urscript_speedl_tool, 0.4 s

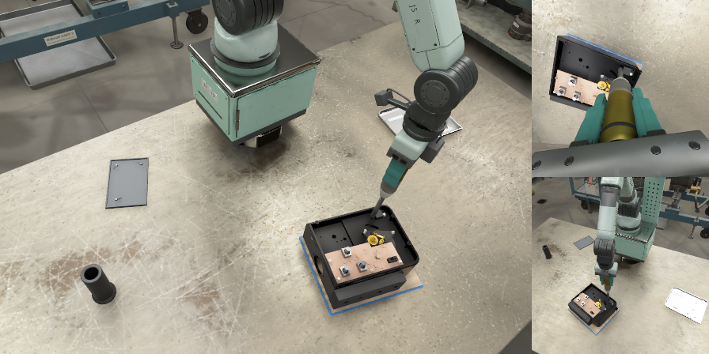R 305 601 480, 0 100 -1, 65 1 76, 33. Camera 829, 6 80 60, 100 -8 0

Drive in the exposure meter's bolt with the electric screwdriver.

speedl(in_tool([0.000, 0.000, -0.003, 0.00, 0.00, 0.00]), a=5)
rq_move(192)
